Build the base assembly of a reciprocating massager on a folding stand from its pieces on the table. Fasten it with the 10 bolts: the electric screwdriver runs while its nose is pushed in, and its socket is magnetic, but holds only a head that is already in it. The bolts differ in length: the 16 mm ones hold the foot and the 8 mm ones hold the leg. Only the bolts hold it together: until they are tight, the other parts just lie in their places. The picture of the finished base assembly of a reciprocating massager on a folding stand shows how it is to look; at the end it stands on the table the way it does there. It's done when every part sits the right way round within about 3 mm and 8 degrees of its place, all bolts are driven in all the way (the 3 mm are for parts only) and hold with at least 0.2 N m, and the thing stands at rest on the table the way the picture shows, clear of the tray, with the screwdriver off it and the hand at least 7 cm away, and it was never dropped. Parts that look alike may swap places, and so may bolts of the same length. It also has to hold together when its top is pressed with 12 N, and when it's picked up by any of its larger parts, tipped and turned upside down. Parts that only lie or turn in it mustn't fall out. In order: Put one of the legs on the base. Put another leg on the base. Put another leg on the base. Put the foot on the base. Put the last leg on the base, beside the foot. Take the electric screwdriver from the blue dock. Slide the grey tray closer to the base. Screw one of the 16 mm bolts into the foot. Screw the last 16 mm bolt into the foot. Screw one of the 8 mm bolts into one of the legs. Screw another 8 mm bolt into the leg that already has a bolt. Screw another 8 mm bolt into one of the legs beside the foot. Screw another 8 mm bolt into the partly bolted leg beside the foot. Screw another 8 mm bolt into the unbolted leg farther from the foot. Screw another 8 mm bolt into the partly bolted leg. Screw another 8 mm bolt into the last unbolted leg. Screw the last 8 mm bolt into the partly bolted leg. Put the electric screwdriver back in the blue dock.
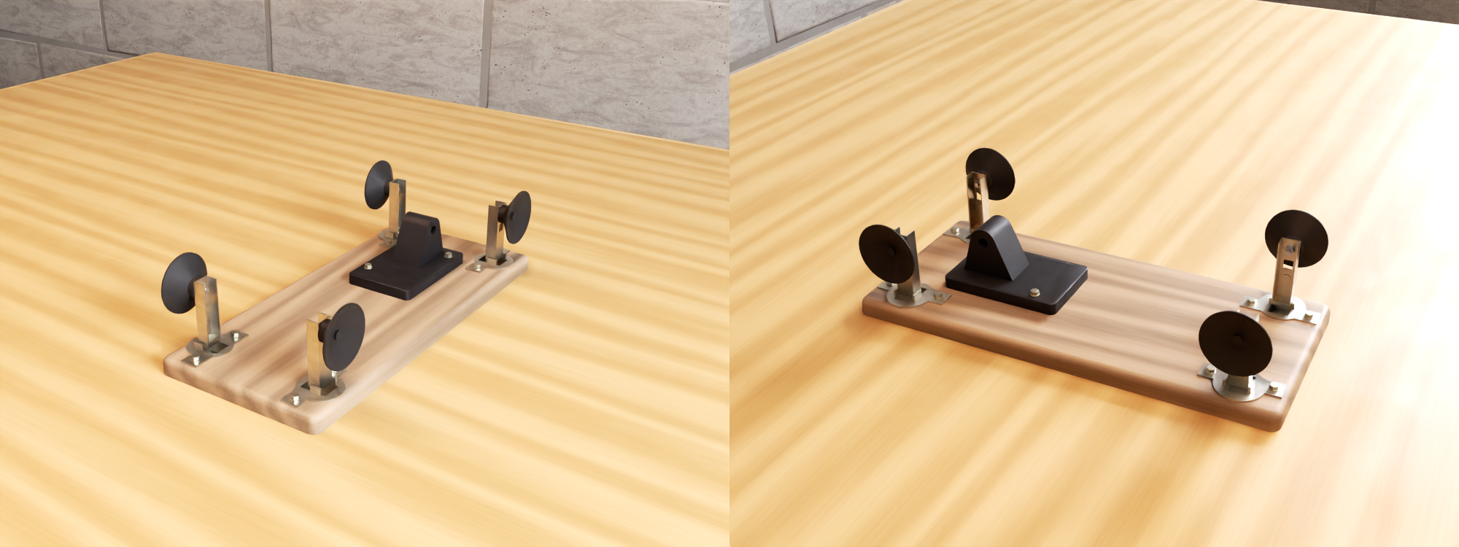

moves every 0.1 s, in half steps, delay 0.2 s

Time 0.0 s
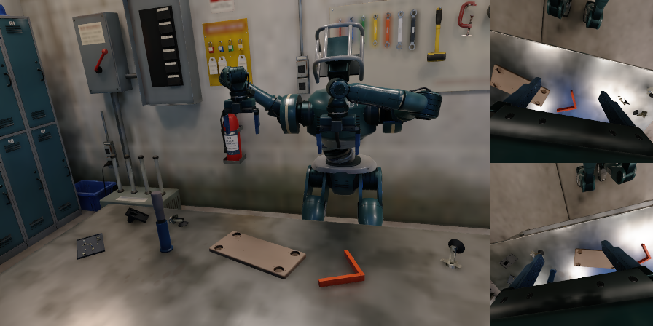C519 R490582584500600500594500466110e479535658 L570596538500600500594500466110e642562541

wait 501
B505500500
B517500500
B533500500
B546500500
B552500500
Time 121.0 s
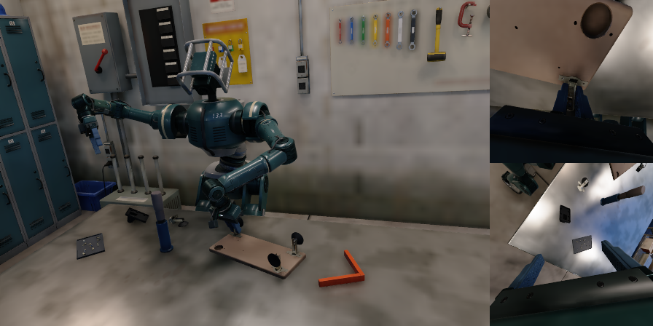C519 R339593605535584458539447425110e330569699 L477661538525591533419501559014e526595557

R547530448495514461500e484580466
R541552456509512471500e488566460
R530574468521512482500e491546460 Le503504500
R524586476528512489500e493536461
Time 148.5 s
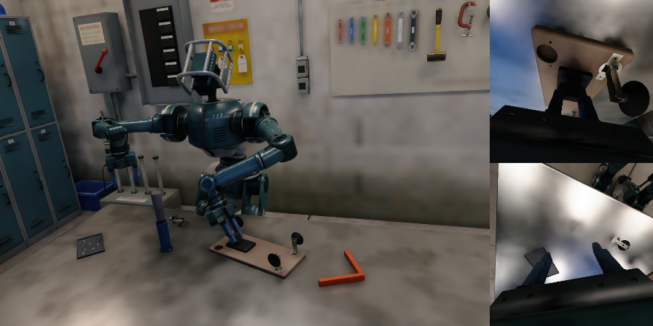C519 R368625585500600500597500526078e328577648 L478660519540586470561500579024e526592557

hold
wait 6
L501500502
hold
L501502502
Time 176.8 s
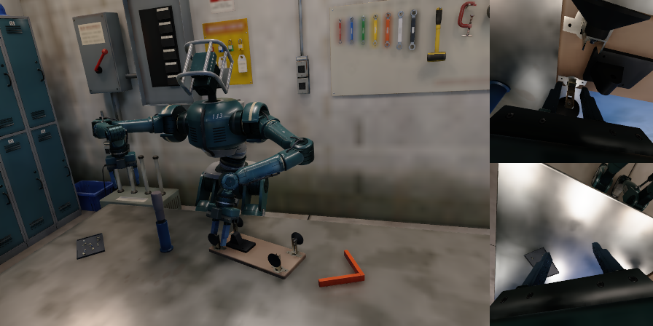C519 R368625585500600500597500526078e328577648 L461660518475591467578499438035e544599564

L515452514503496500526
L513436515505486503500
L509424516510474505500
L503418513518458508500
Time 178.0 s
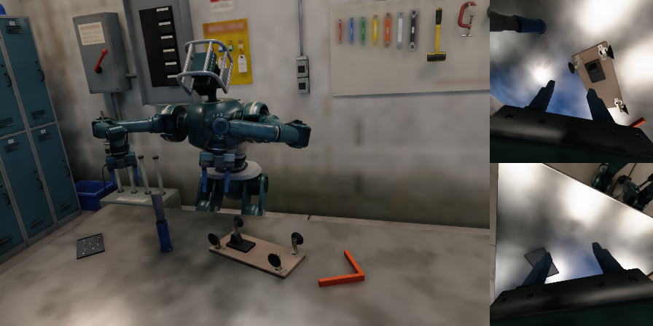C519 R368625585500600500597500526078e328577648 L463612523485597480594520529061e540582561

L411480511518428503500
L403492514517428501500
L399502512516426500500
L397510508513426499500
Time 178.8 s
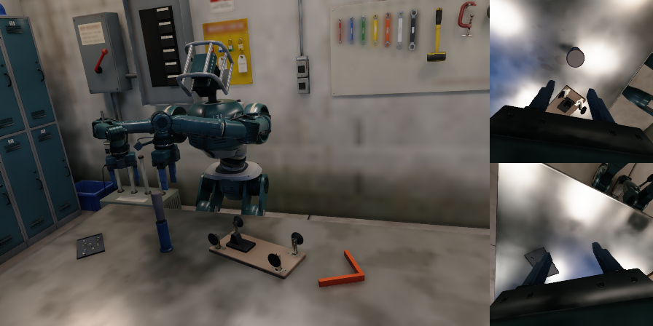C519 R368625585500600500597500526078e328577648 L424607526498600497513504599061e495573557

L469510501503474500500
L487506498500488500500
hold
hold
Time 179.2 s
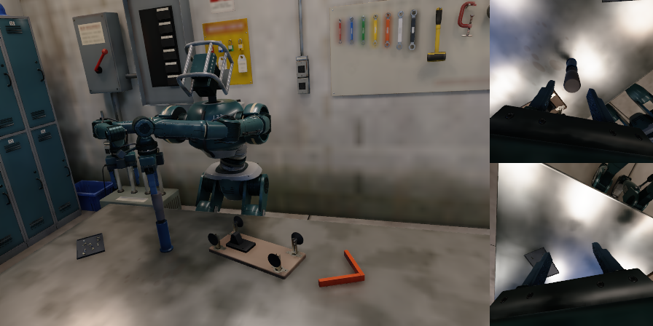C519 R368625585500600500597500526078e328577648 L413610527501600501483500599061e478572562

L500500500500500500500
hold
hold
hold
hold
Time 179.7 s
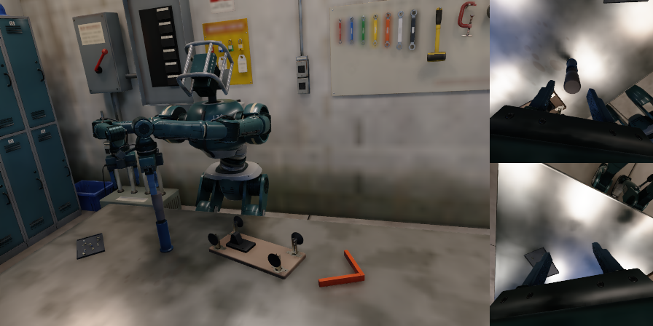C519 R368625585500600500597500526078e328577648 L413610527501600500483500599061e477572562

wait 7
L500502500
L501508502
L501518502
L500532503
L500542503
L501548502
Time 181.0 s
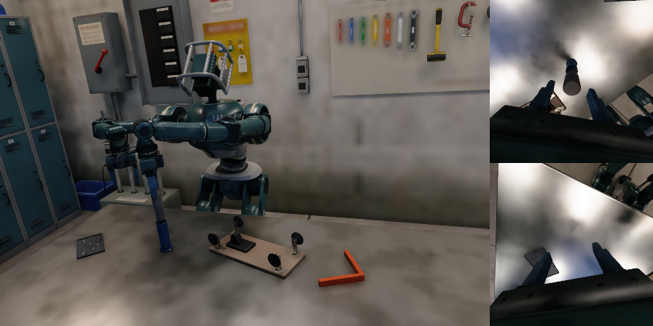C519 R368625585500600500597500526078e328577648 L413613527501600500483500599061e478573562

L502548499498500501500
L502548499
L500544500
L499538498
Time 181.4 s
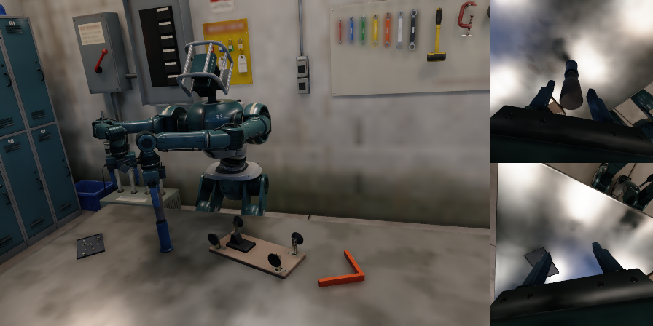C519 R368625585500600500597500526078e328577648 L413623527500600499483501599061e480579560

L499530498
L500518500
L500508500
L500504500
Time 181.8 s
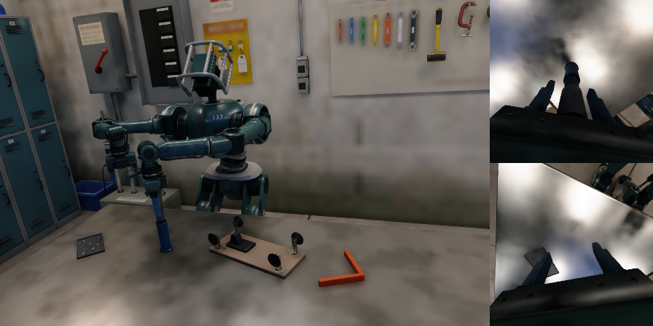C519 R368625585500600500597500526078e328577648 L413631527500600500483501599061e481583560

hold
L500500500500500500460
L500500500500500500460
L500500500500500500460
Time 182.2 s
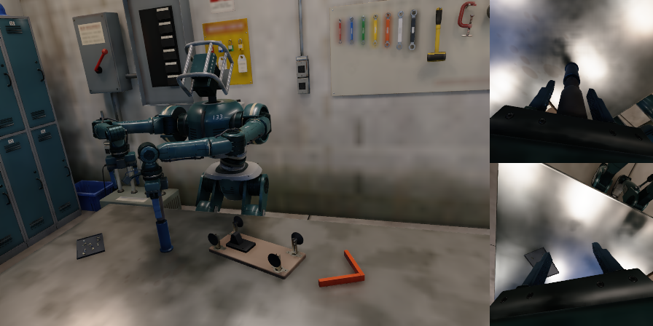C519 R368625585500600500597500526078e328577648 L413631527500600499483501599056e481584560

L500500500500500500460
L500500500500500500461
hold
hold
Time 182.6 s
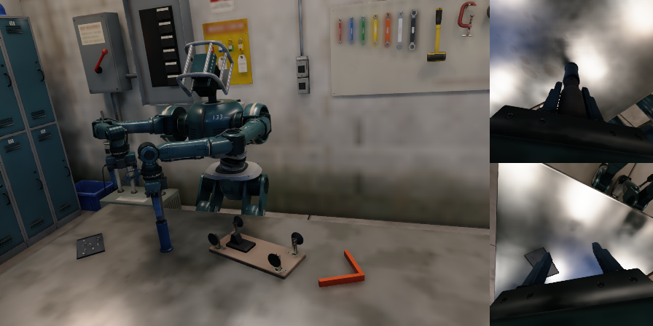C519 R368625585500600500597500526078e328577648 L413631527500600500483500599036e481584560

hold
L500500497500500500500
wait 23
R499502498500502500532 L502498499
R495506494500514500500 L500490500
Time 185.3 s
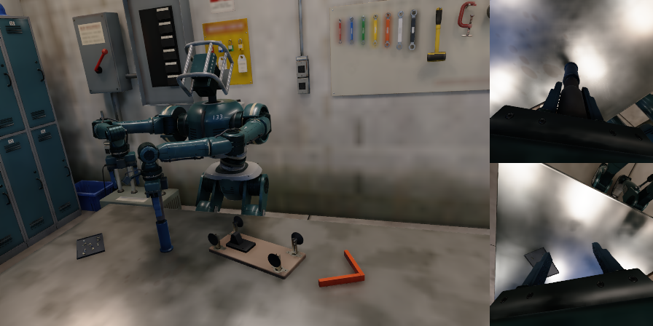C519 R368625585500600500597500526078e328577648 L413631527500600500483500599036e481584560

R490510485500530500500 L500478500
R481518472500552500500 L500460503
R474526461500570500500 L500446503
R470530460500580500500 L501438502
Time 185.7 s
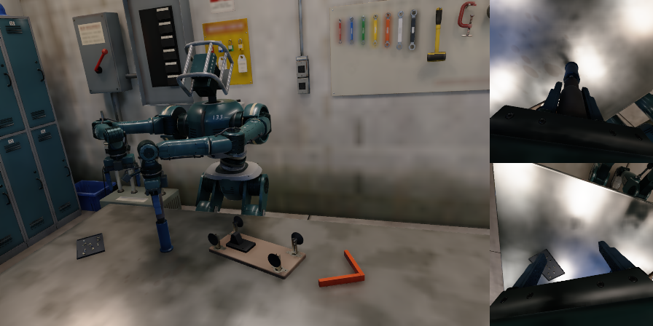C519 R366627582501600500600499510104e329578647 L413629527500600500483500599036e481583560

R468530461500584500500 L503438500
R466530461498586501500e507506481 L502440499
R466532461498586501500 L500440500
R467530462498586501500 L500440503
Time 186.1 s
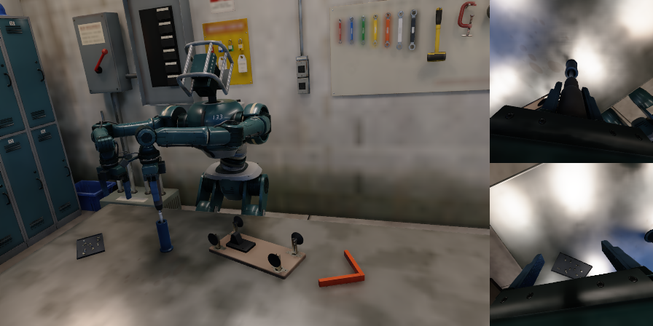C519 R359634572501600500582500443110e331581641 L414614527500600500483500599036e480574561

R468530461500584500500 L504442505
R469528458500584500500 L515442505
R469528455498586501500 L534448508
R469528458498586501500 L559462512e568472486
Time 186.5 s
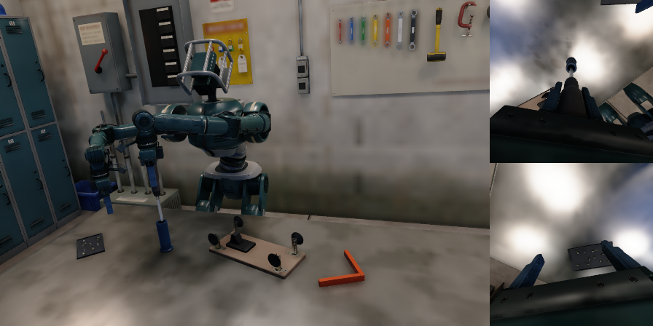C519 R352641563501600500530500405110e333583635 L415601528500600500483500599036e479567562

R470530460498586501500e519508467 L580478515e599464485
R469530458498586501500 L597494519e617474485
R469526455498584501500 L605504522
R470532457500586500500 L607510525
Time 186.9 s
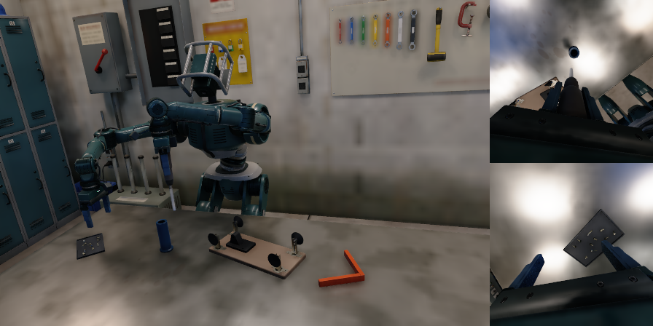C519 R345647553500600500465500406110e338586628 L431596531500600499483501599036e499561559

R471532461500582500500 L606512527
R474534467498570501500 L604512528
R479534476498554501500 L603512529
R488530486498532501500 L600510526
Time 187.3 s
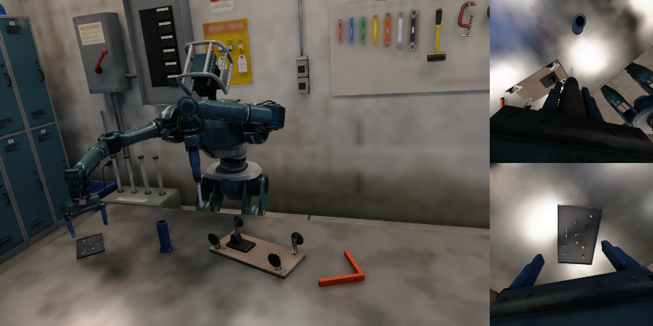C519 R339654545500600500421500439110e344589620 L452598536500600499483501599036e518563558

R495522494498514501500 L591508521
R499512498 L567504516
L540500510
R500500500500500500500 L518498503
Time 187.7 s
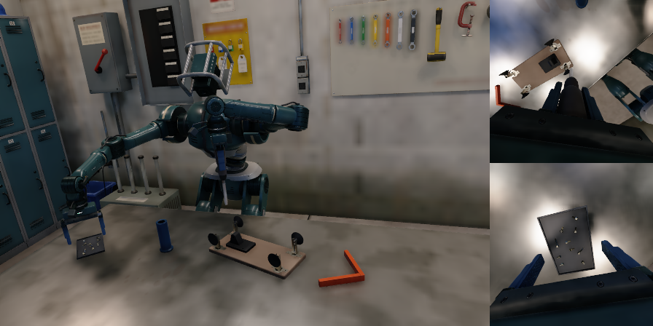C519 R336659542500600500410500457110e349593616 L472601542500600499483501599036e539567563

L506498500
hold
hold
hold
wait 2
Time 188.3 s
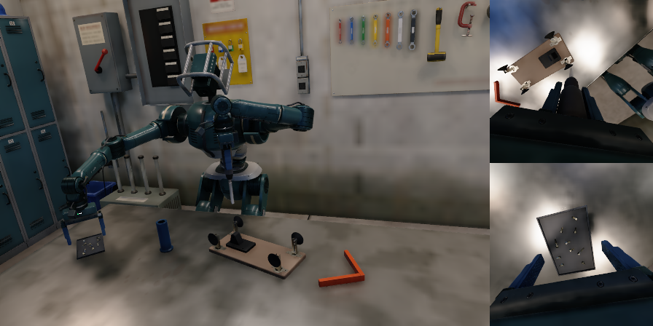C519 R336660542500600500410500457110e349593616 L476601542500600500483500599036e544568565

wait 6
R501504502
R503510503
R503518503
R501524502
R501528502
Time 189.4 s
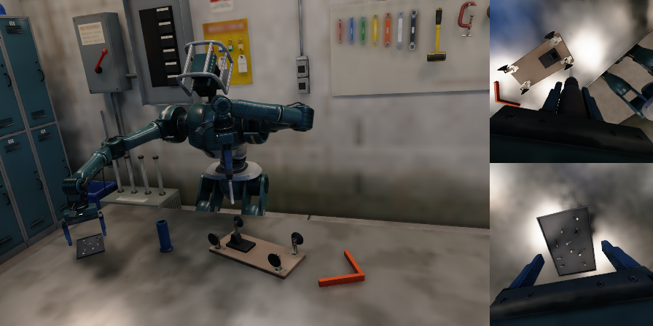C519 R337661542500600500410500457110e349593616 L476601542500600500483500599036e544568565

R500524503
R500518503
R500510503
hold
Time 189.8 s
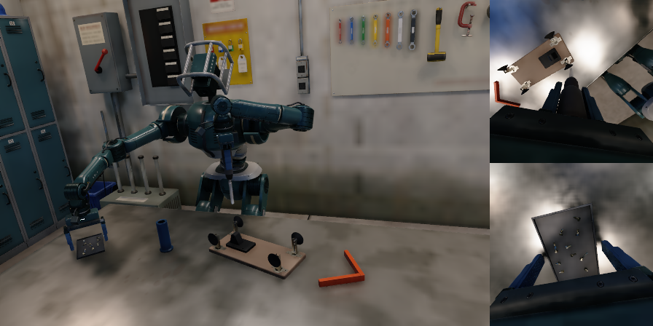C519 R337666543500600500410500457110e350596616 L476601542500600500483500599036e544568565

R500502500500502500500
R500502500500502500480
hold
hold
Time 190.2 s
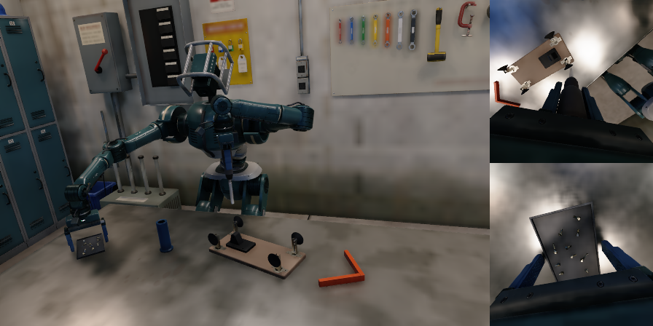C519 R337668543500600500409500458110e350597616 L476601542500600500483500599036e544568565

hold
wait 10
R504498502
R510498502
R515498502
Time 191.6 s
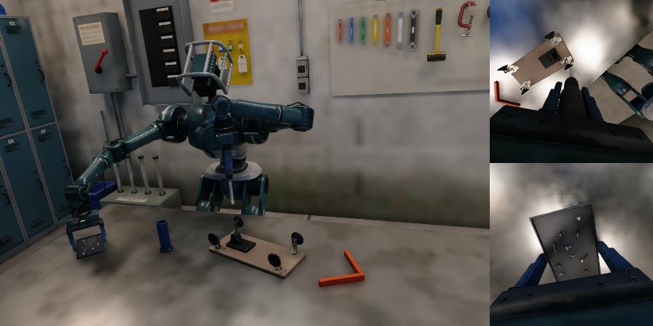C519 R337668543500600500409500458096e350597616 L476601542500600500483500599036e544568565

R522498504
R528498505
R534500505
R539500505
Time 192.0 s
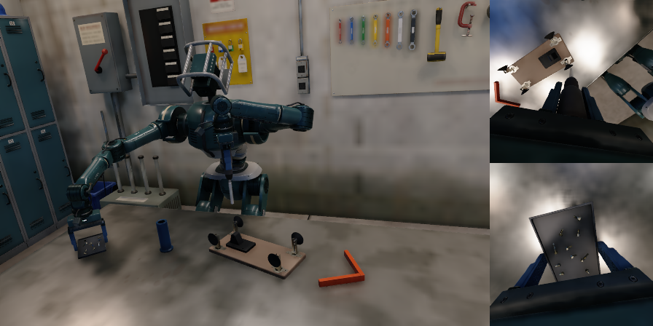C519 R338668544499600499409499458096e348596617 L476601542500600500483500599036e544568565

R546500507500498497500
R550500509
R555500511
R562498510502498499504
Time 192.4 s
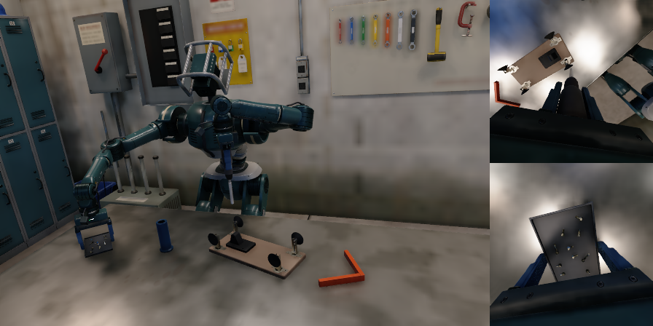C519 R345668545499600499409499458096e346596619 L476601542500600500483500599036e544568565

R563492511
R559492509
R553492509
R548492509
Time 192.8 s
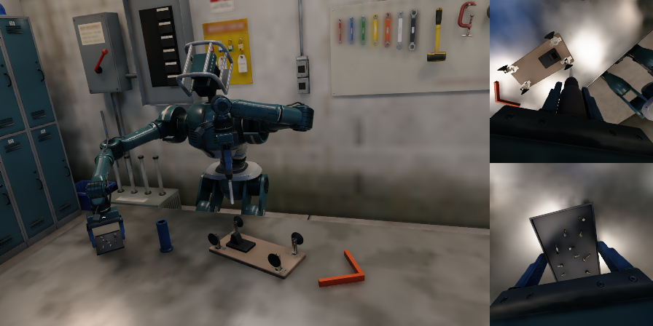C519 R356668547499600500409499457096e345595620 L476601542500600500483500599036e544568565

R540494510
R532494506
R527496506
R525496504
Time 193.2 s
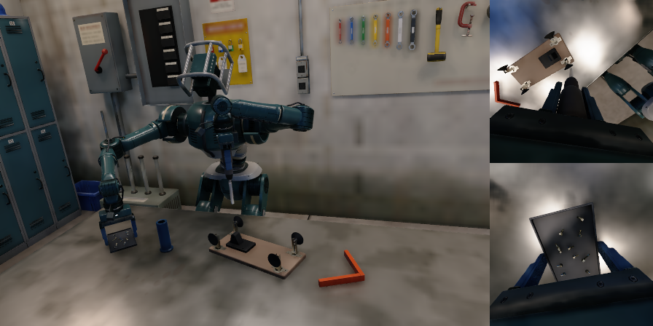C519 R366668549499600500410499457096e346595620 L476601542500600500483500599036e544568565

R522494504
R520494504
R513494502
hold
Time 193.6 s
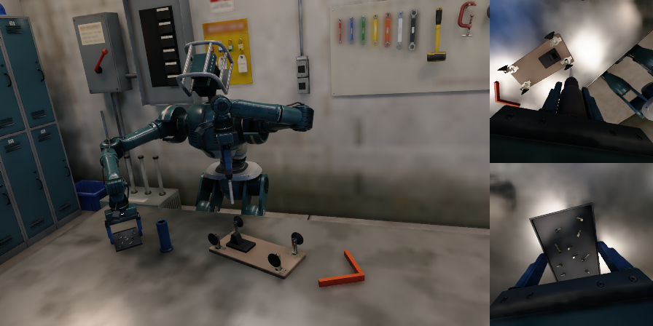C519 R370668550499600500410499457096e346595619 L476601542500600500483500599036e544568565

hold
hold
hold
hold
hold
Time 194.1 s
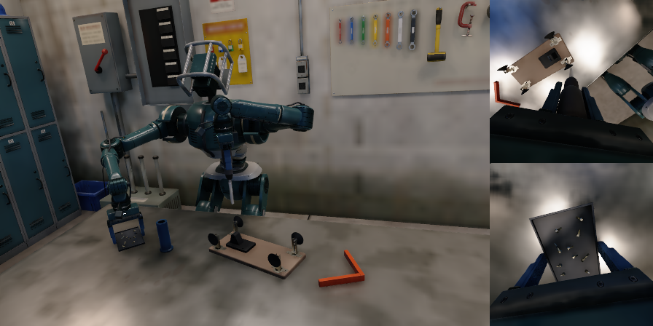C519 R372668551499600500410499457096e346595619 L476601542500600500483500599036e544568565

hold
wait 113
R501494502499500498514
R501500502 L491500502503498503500e494492500
L474502504507494505500
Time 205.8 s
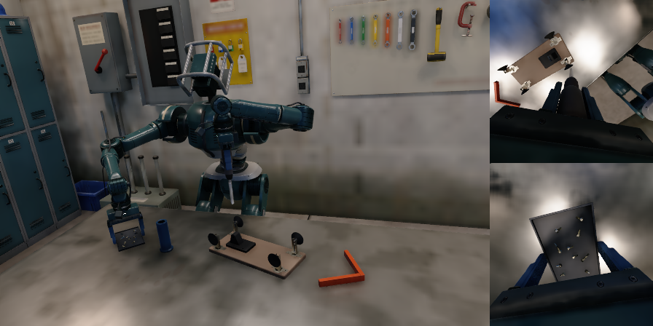C519 R372668551499600500410499457096e346595619 L476601542500600500483500599036e544568565

L446508508512486508500
L417518512516480512500
R498498501 L401522515522476516500
R500490503 L397520516524474516500
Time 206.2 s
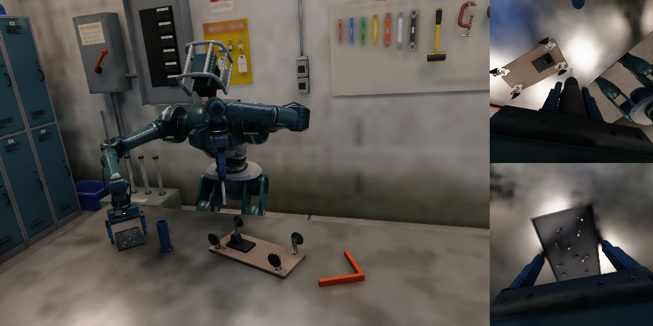C519 R372667551500600499410500457110e346595620 L467603544495600507476492597036e540568563

R498474507 L393520517527474516500
R496456514e486470512 L390522520529474515500
R495440528 L388526521530474513500
R496430544 L390526520529474512500
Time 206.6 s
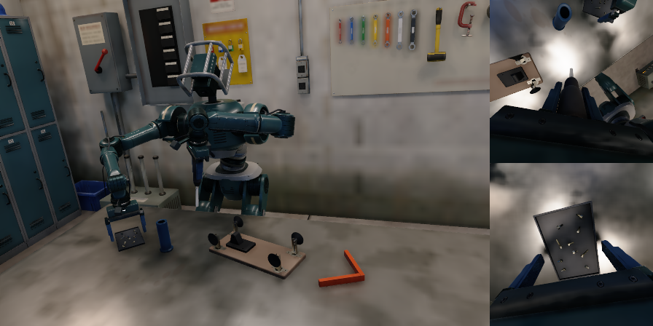C519 R372663552500600499410500457110e345594620 L444608547481595524460470587036e526571558

R494428556 L391524519529476512500
R492424560 L395516517528478510500
R490426565 L416512513525482507500
R489428566 L443510508518486505500
